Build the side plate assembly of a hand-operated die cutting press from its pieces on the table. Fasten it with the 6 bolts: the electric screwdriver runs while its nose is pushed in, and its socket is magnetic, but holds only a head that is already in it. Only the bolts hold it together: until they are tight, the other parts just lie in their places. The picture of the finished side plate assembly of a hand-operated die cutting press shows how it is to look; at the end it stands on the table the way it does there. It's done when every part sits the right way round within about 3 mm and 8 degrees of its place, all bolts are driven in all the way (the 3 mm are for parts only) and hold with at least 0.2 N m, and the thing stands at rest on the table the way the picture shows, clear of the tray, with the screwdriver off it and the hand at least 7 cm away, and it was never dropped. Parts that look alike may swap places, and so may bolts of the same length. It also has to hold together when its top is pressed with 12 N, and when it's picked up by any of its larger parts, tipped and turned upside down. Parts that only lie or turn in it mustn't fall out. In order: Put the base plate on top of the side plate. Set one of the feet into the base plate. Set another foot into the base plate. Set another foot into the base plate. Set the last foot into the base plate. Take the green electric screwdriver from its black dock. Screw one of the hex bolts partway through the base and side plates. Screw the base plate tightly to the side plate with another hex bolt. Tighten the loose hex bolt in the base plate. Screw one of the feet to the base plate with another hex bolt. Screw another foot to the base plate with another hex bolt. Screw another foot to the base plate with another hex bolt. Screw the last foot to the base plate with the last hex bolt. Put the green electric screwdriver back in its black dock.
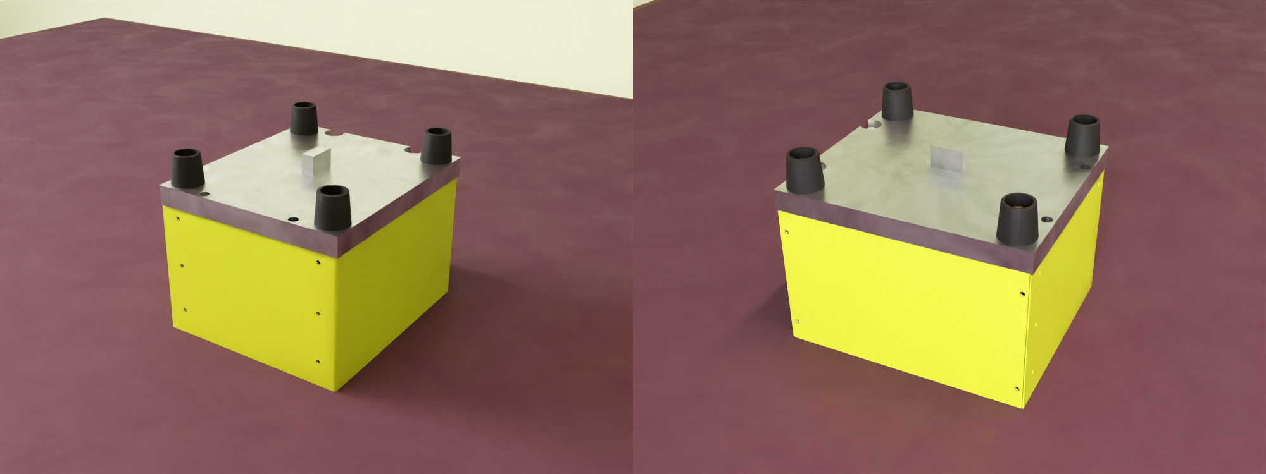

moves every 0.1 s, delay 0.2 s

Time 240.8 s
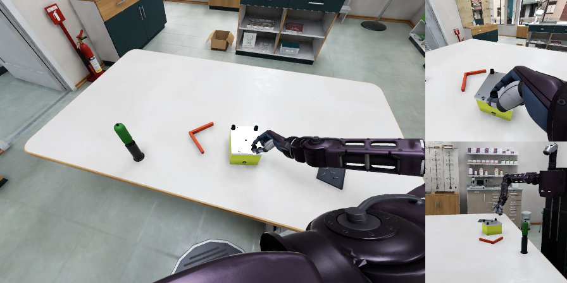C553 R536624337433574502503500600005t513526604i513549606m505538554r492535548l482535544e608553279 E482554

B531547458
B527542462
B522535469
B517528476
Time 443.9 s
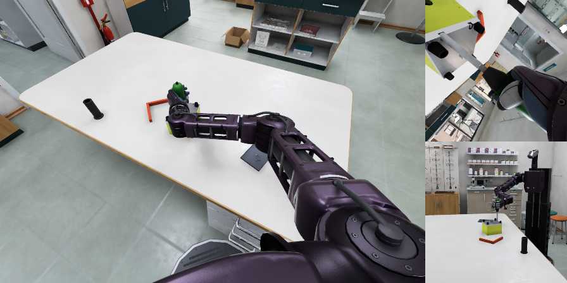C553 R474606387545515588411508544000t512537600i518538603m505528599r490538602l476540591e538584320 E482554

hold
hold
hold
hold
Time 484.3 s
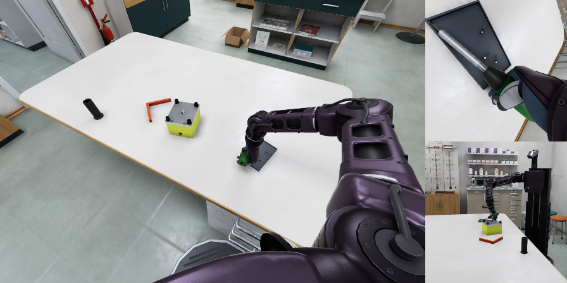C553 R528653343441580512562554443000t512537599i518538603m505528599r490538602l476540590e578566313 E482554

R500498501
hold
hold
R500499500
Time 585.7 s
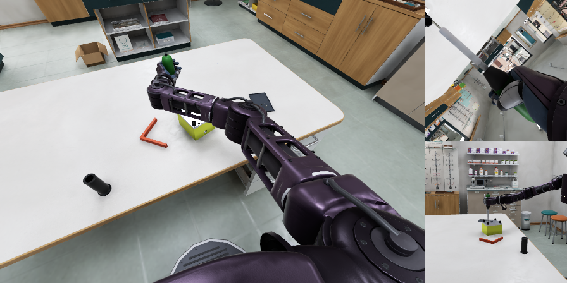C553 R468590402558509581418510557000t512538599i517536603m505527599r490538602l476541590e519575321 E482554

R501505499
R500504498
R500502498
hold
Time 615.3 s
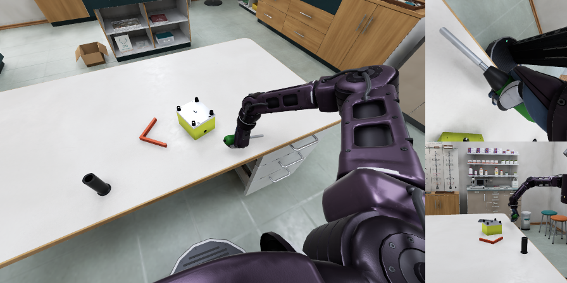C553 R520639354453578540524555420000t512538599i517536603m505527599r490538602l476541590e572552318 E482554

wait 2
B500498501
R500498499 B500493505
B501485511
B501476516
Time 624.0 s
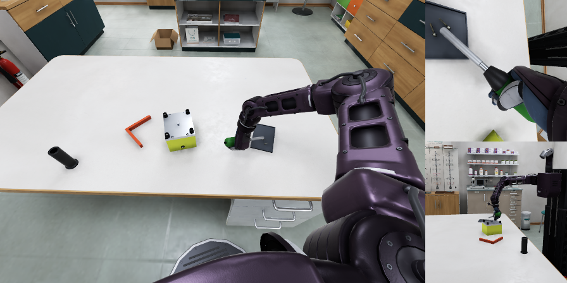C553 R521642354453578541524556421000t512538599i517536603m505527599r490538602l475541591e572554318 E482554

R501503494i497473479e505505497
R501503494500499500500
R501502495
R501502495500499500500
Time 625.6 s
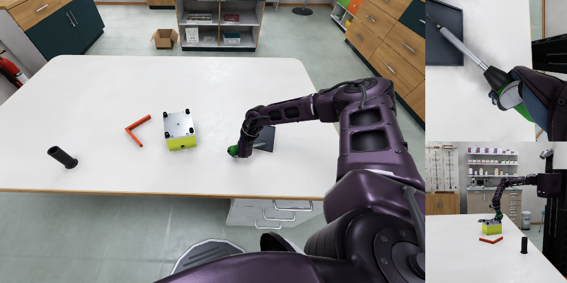C553 R523649349451578538528555421000t512538599i517536603m505527599r490538602l476540591e574558317 E482554

R502500500
hold
R501499499
hold
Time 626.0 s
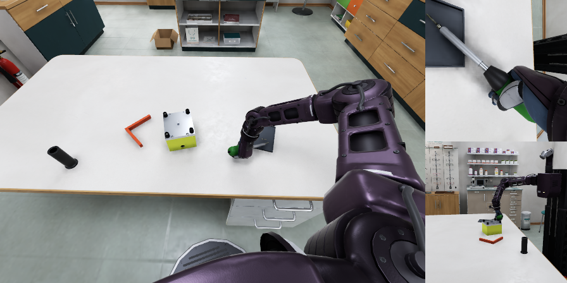C553 R524650349451578538528555421000t512538599i517536602m505527599r490538602l476540591e574558317 E482554

hold
hold
hold
Rl499497499
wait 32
R500498500
R502498501
R504498503
R505499504500501500500
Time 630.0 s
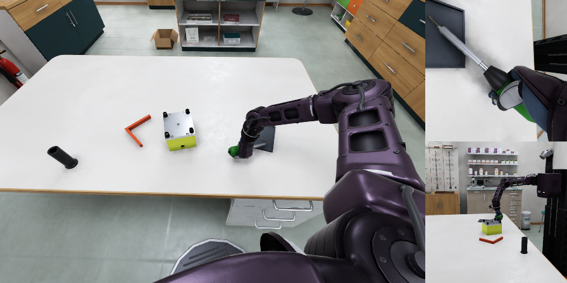C553 R524649350451578538528555421000t512538599i517536602m505527599r490538602l476541591e574558317 E482554

R506499505500502500500
R508499505
R510498506500502499500
R510498504500501499500
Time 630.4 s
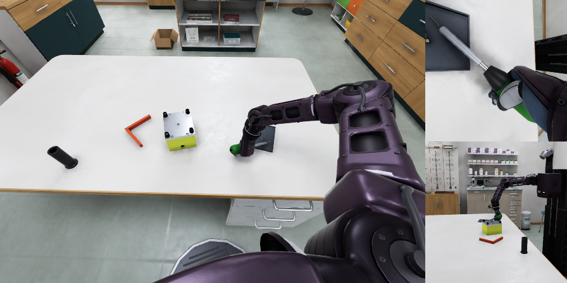C553 R526649352451578539526555421000t512538599i517536602m505527599r490538602l476541591e575559316 E482554

R509499501500498500500
R509499496500494500500
R509499492500492500500
R508498490500490500500
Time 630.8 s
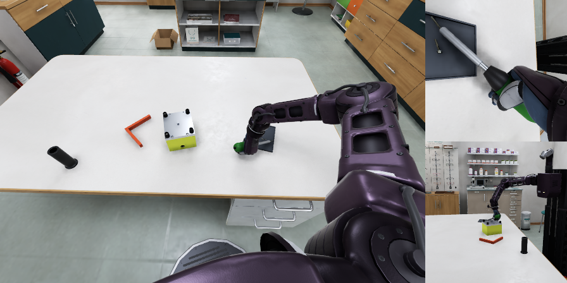C553 R530650354451578538527555421000t512538599i517536602m505527599r490538602l476541591e577559315 E482554

R508498490500489500500
R508498490500489500500l499497499
R508498490499489499500
R509499490499489499500
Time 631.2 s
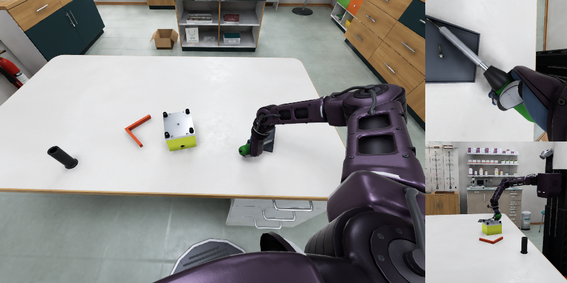C553 R534649350446578531538556426000t512538599i517536602m505527599r490538602l476541590e580559313 E482554

R510499491500489500500
R510499492500489500500
R510498494500490500500
R508499498500492499500
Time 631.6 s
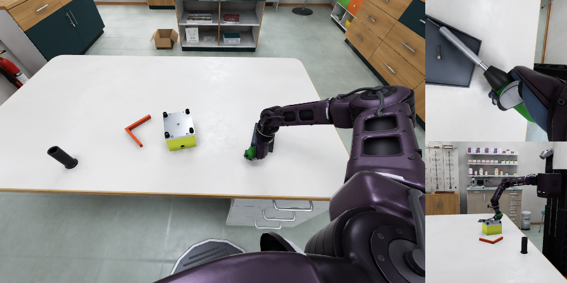C553 R538649346442578522549555432000t512538599i517536602m505527599r490538602l476541590e582559311 E482554

R506499503500495499500
R504499508
R503498510
R503498511
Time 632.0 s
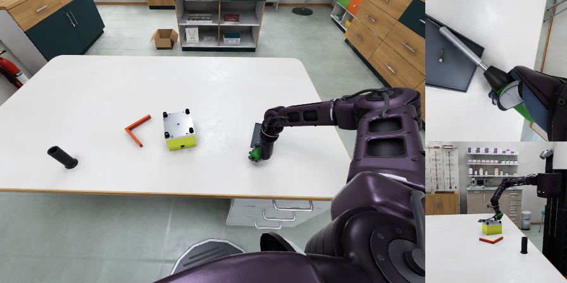C553 R541649346440579516555555438000t512538599i517536602m505527599r490538602l476541590e582559311 E482554

R503498511
R504499511l498498500
R504499511501499500500
R505498509501497500500
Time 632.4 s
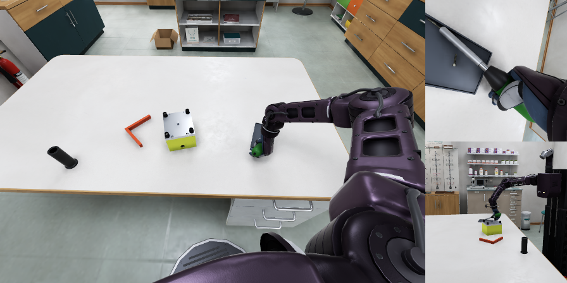C553 R542649351440579516556555437000t512538599i517536602m505527599r490538602l476541590e580560313 E482554

R506498507500496500500i497474480l499496499
R507498503500495499500
R508499500500493499500l500496499
R508499498500493499500
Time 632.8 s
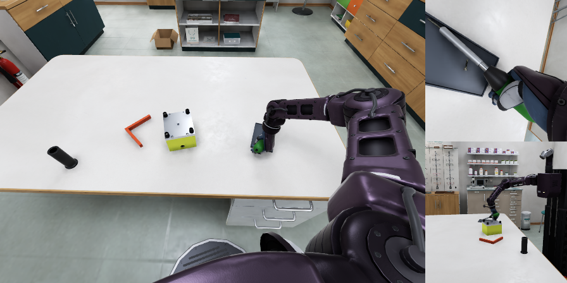C553 R544649355439578513558555440000t512538599i517536602m505527599r490538602l475542591e579561313 E482554

R507499497500494500500
R506498497500495500500
R505498498500496500500
R503498498500496500500
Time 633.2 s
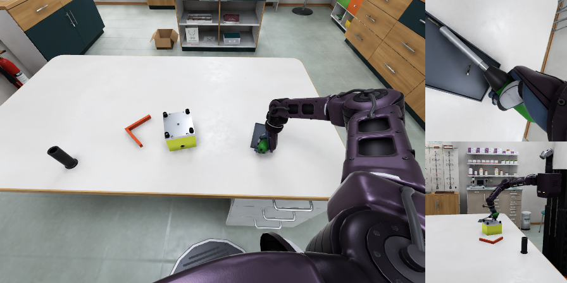C553 R547649354438578508563555445000t512538599i517536603m505527599r490538602l475541591e580561313 E482554

R502499497500497499500
R502499497500498499500
R502498498l500496499
R501498498500499500500
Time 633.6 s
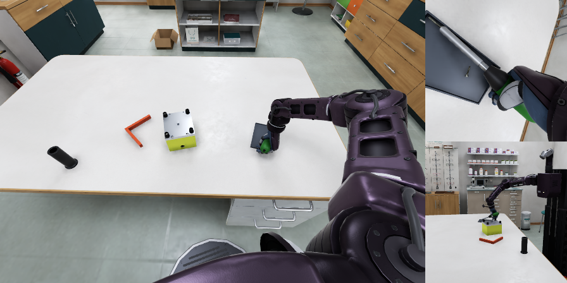C553 R549650353438579505566555449000t512538599i517536603m505527599r490538602l475541591e580561312 E482554

hold
hold
hold
Rl501496499
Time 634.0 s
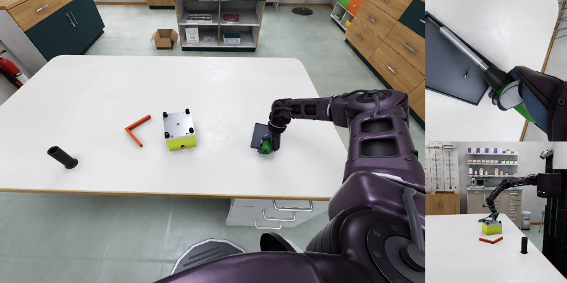C553 R549649353438578504566555449000t512538599i517536603m505527599r490538602l476540590e580561312 E482554

hold
hold
hold
hold
Rl501496498
hold
hold
Ri497473479
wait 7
Rl499498499
hold
hold
hold
Rl499498500
hold
hold
hold
Rl500497499
hold
hold
hold
hold
R500498500
hold
R500499500
R500499500
R501498501
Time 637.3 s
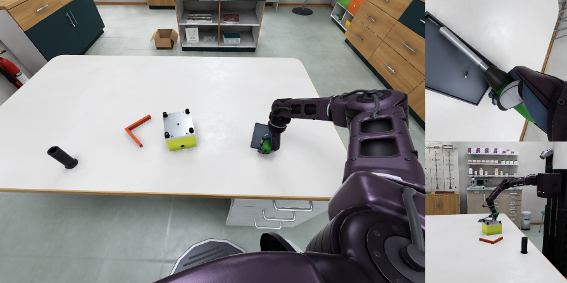C553 R550649353438578504566555449000t512538599i517536603m505527599r490538602l476541591e580561312 E482554

Rl499497499
R501498500
R500498499
hold
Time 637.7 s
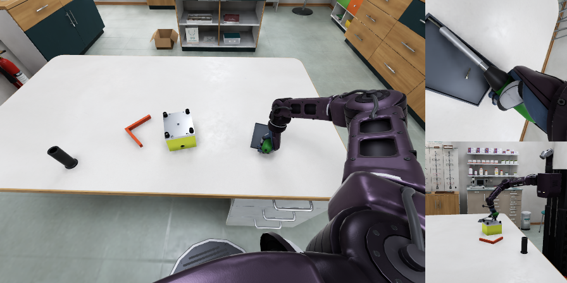C553 R550649354438578504566555449000t512538599i517536603m505527599r490538602l476541590e580561313 E482554

hold
hold
hold
hold
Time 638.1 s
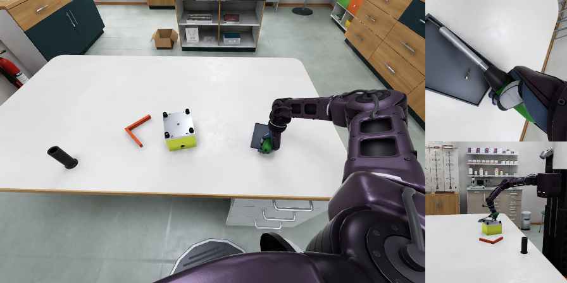C553 R550649354438578504566555449000t512538599i517536603m505527599r490538602l476541590e580561313 E482554

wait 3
R500499499
R500499499501500501500
R499499500502501502500
R499498501503503505500
R498497501504504508500
R498497502506506511500
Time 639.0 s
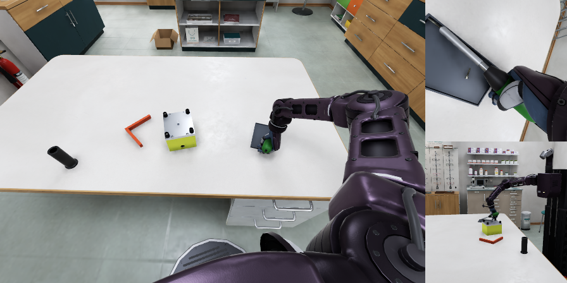C553 R550649354436577506565557450000t512538599i517536603m505527599r490538602l476541590e581561312 E482554

R497497502507506513500
R498496502507507513500
R498495502507507513500
R498495502507507514500
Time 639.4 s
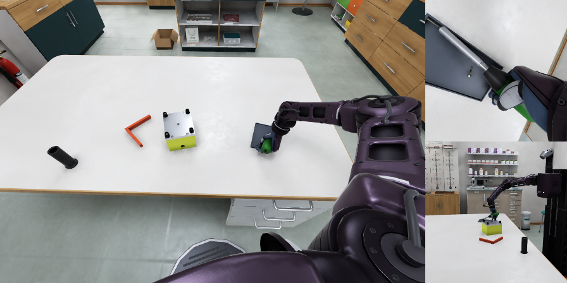C553 R548648355426565517551570450000t512538599i517536602m505527599r490538602l476541590e587562307 E482554

R499496502507507514500
R499496502507507514500
R499495503507507514500
R499495503507507514500
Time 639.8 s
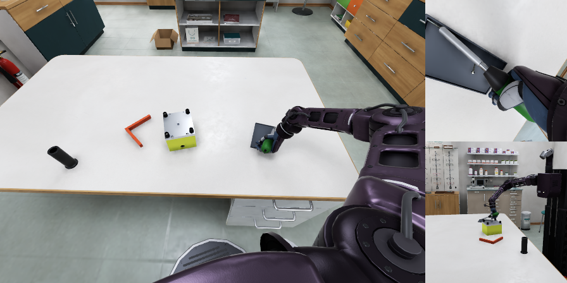C553 R547647357418549530532583454000t512538599i517536602m505527599r490538602l476541590e591564302 E482554

R500495502507507514500
R500495502508507513500
R500495502508507513500
R500496502506507513500
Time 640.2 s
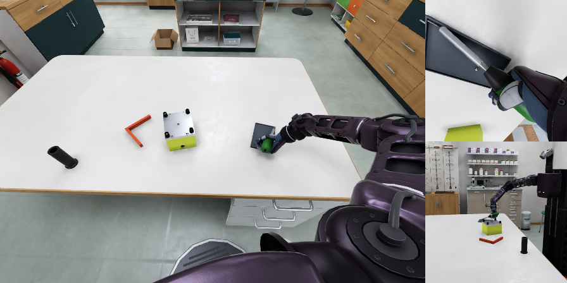C553 R547644358414529542511591460000t512538599i517536602m505527599r490538602l476541590e594567298 E482554

R500496502505506511500
hold
R500499499500500499500i497474480
R500501498496496493500
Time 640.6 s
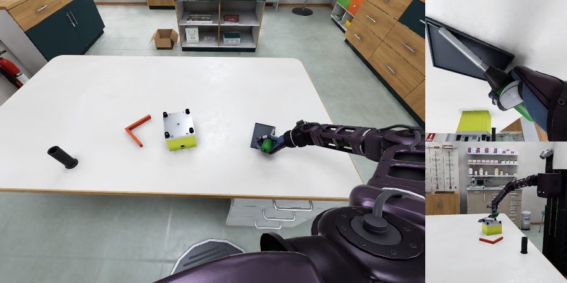C553 R547642360415511551493595468000t512538599i517536602m505527599r490538602l475541590e596570295 E482554

R500502498494494489500
R500502498493493487500
R500503498493493486500
R500503498492493486500
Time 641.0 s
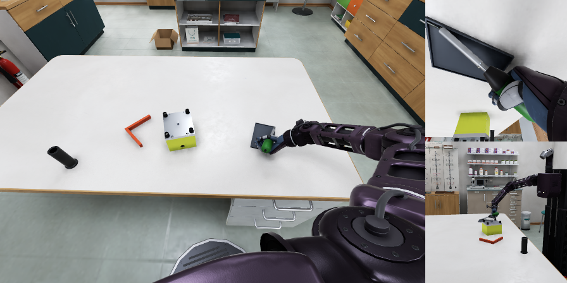C553 R547643359414522546504593464000t512538599i517536602m505527599r490538602l475541590e595567297 E482554

R500503497492493486500
R501502497492493486500
R501502497492493486500
R501502498492493486500
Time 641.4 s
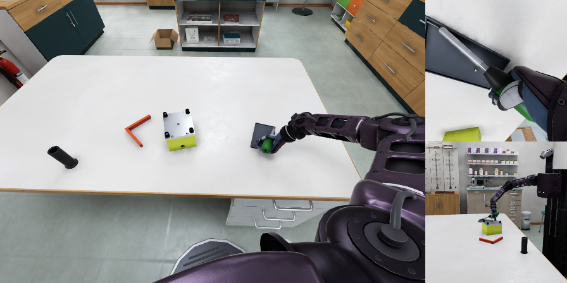C553 R547646357416542535525586456000t512538599i517536602m505527599r490538602l475541590e592565301 E482554

R501503498493493485500
R502502497493493485500e485494516
R502502497492493486500
R502501498492493487500
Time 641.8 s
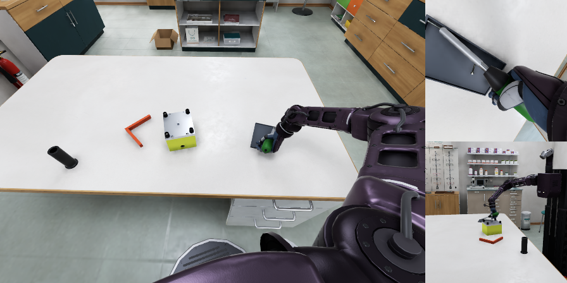C553 R548648356423560522545575451000t512538599i517536602m505527599r490538602l475541590e587563307 E482554

R502501498493493487500
R502501498494494488500
R502500498496496491500
R501500499497497495500
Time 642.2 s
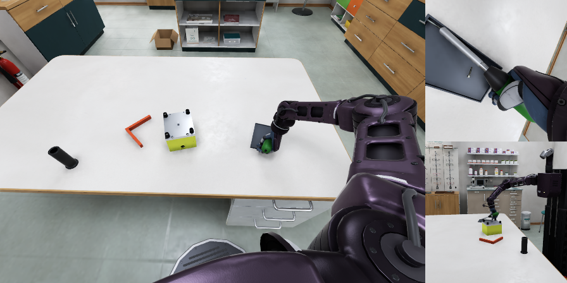C553 R550649355434574509561561449000t512538599i517536602m505527599r490538602l475541590e581562312 E482554

hold
hold
hold
hold
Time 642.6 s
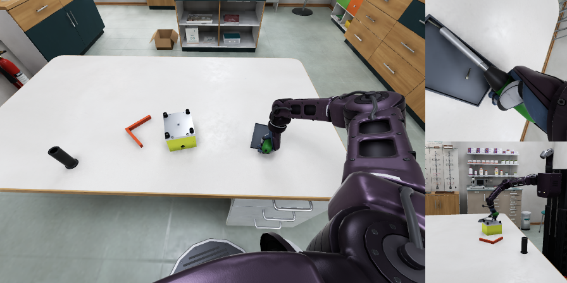C553 R550650354438579504567555450000t512538599i517536602m505527599r490538602l475541590e580562313 E482554

hold
hold
hold
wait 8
Rl500497499
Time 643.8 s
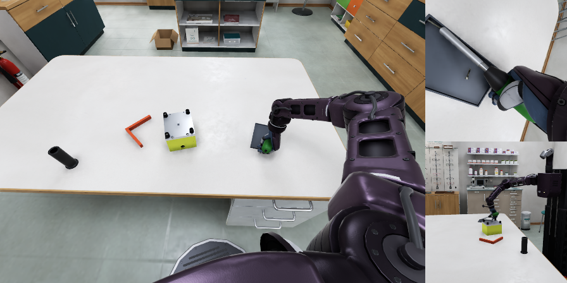C553 R550650354438579504567555450000t512538599i517536602m505527599r490538602l475541590e580562313 E482554

hold
hold
hold
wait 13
R499500499
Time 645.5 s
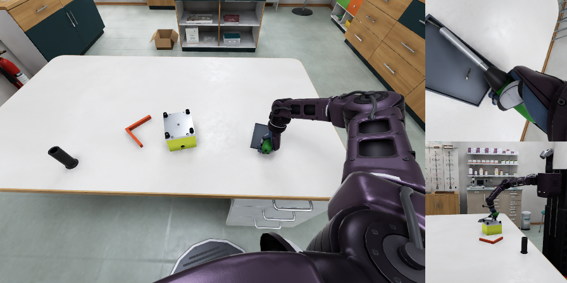C553 R550650354438579504567555450000t512538599i517536602m505527599r490538602l476541590e580562313 E482554

R499500498
R500500499
hold
R500498499500500500500
R499499499l499497500
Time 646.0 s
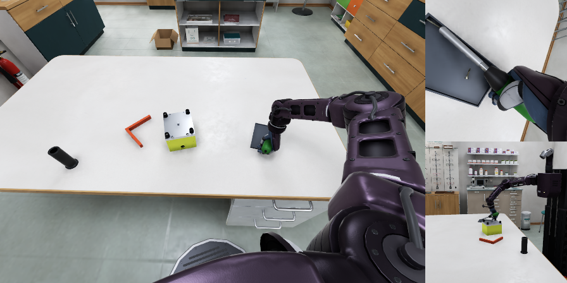C553 R550650354438579504567555450000t511538599i517536602m505527599r490538602l476541590e580562313 E482554

hold
hold
hold
hold
Rl501496498
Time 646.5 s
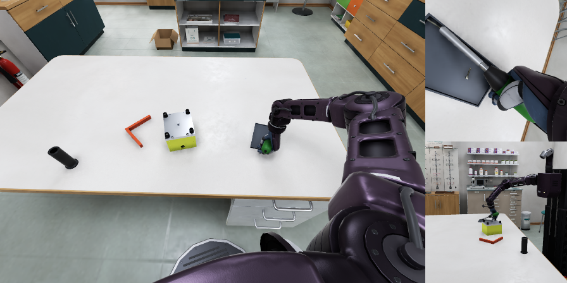C553 R550650354438579505567555450000t512538599i517536602m505527599r490538602l475542591e580562313 E482554

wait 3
R500499500
R500499500500501502500
R499498501502502504500
R499498502504504508500l499498500
R498498502505506511500
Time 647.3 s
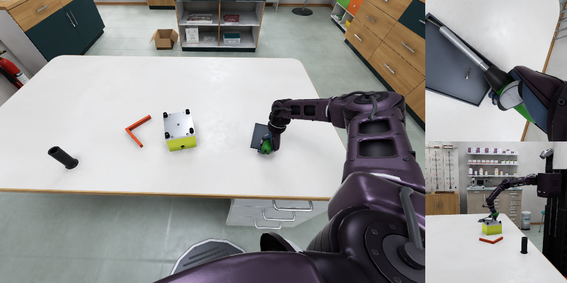C553 R550650354437578506565557450000t512538599i517536602m505527599r490538602l476540590e581562312 E482554

R498497502506506513500
R498497503507507513500l500496499
R498497503507507514500
R499496503507507514500
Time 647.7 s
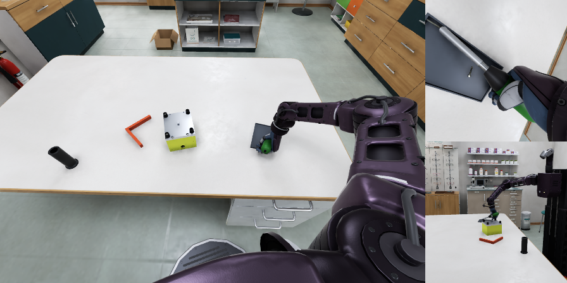C553 R549649356427567516553569450000t511538599i517536602m505527599r490538602l475541591e586563308 E482554

R499496503507507514500
R499496503507507514500l501496499
R500496502507507515500
R500495502507507515500
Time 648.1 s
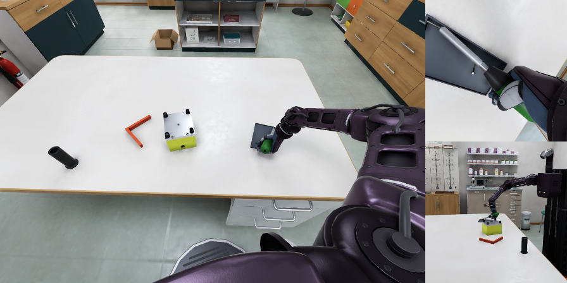C553 R547648357419550530534582454000t511538599i517535602m505527599r490538602l475541591e591565303 E482554

R500495502506507514500
R500496503506507514500
R500496503507507514500
R500496502507507513500
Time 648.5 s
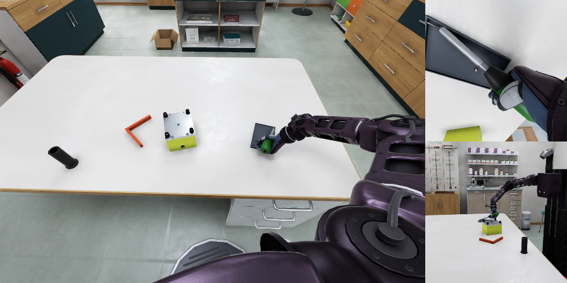C553 R547645358414530542513591460000t511538599i517535602m505527599r490538602l475541591e594568298 E482554

R500496502505506512500
R501497501503504508500
R501499500500500502500
R501501499497497496500
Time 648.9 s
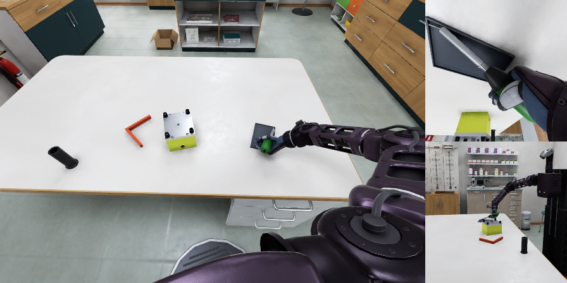C553 R546643360415512551494595468000t511538599i517535602m505527599r490538602l475541591e596571295 E482554

R500503499494495491500
R500504498493494487500l502496498
R500504498492493486500
R501503498491493486500
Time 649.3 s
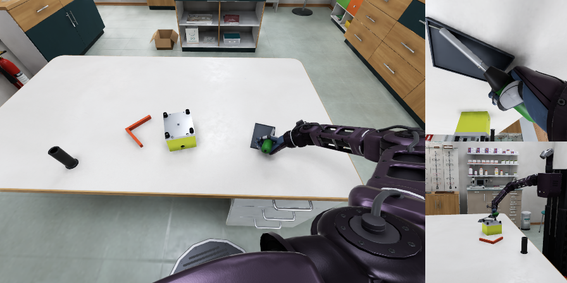C553 R547644359414520547502594465000t511538599i517535602m505527599r490538602l475541591e595569297 E482554

R501503498491493486500l500497499
R502503497492493486500
R502504497492493486500
R502503498492493486500
